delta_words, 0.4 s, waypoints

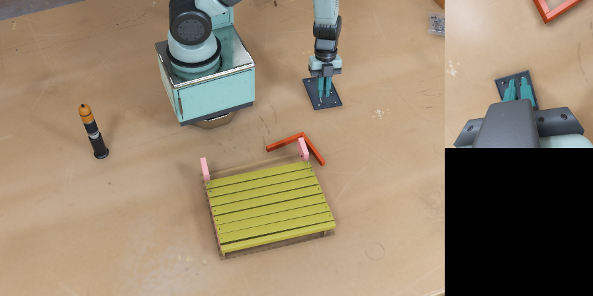R 274 1161 1135, 1 96 -29, -100 -1 -7, 12. Camera 1219, -4 78 62, 100 5 0

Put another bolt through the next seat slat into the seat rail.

R left 1 down 14 away 22 tipnear 28 tipright 2
